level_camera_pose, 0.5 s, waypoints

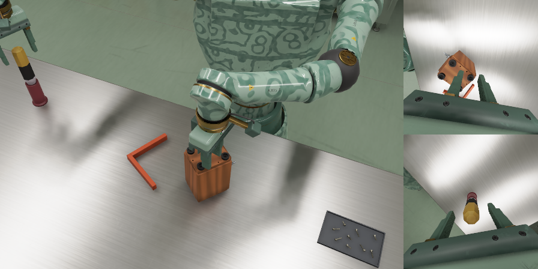R -515 736 891, 8 99 -9, -74 0 -68, 76. L 25 733 528, 0 100 -1, -55 -1 -84, 34. Base. Camera 933, 0 78 63, 100 0 0
R371684473508599491426500432076 L506683382500600499445499416034 B500500500

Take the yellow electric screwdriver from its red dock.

R371695472506599490415499447076 L534683373500600500445500417034
